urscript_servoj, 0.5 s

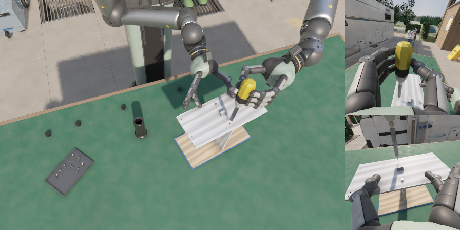R joints -8 -6 -56 104 61 -18 71, 506 51 978, 95 0 -31, 0 -100 -1, 100, tips 0 -60 145, 23 102 130, 0 57 146, -23 98 133. L joints 68 56 -96 98 12 35 161, 593 73 1128, 26 -97 -1, -97 -26 1, 27, tips 0 23 144, 23 -21 147, 0 -21 146, -23 -21 146. Torso joints 835. Base. Camera 863 -233 1634, -46 18 -87, 33 94 2
servoj([-0.1345, -0.1119, -0.9857, 1.8231, 1.0587, -0.3072, 1.2446]) # right
rq_move(53) # right
set_thumb([0.000, -0.060, 0.145]) # right
set_index([0.023, 0.102, 0.130]) # right
set_middle([0.000, 0.057, 0.146]) # right
set_ring([-0.023, 0.098, 0.133]) # right
servoj([1.1799, 0.9843, -1.6819, 1.7036, 0.2096, 0.6032, 2.8161]) # left
rq_move(201) # left
set_thumb([0.000, 0.023, 0.144]) # left
set_index([0.023, -0.021, 0.147]) # left
set_middle([0.000, -0.021, 0.146]) # left
set_ring([-0.023, -0.021, 0.146]) # left
set_torso([0.835])
set_base([0.000, 0.000, 0.0000])

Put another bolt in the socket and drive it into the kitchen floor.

servoj([-0.1295, -0.1142, -0.9792, 1.7999, 1.0449, -0.3042, 1.2653]) # right
rq_move(52) # right
set_thumb([0.000, -0.059, 0.145]) # right
set_middle([0.000, 0.058, 0.146]) # right
set_ring([-0.023, 0.102, 0.129]) # right
servoj([1.1678, 0.9801, -1.6805, 1.6854, 0.2156, 0.6174, 2.8109]) # left
rq_move(231) # left
set_thumb([0.000, 0.000, 0.135]) # left
set_index([0.023, -0.006, 0.141]) # left
set_middle([0.000, -0.008, 0.142]) # left
set_ring([-0.023, -0.006, 0.141]) # left
set_base([0.000, 0.000, -0.0002])
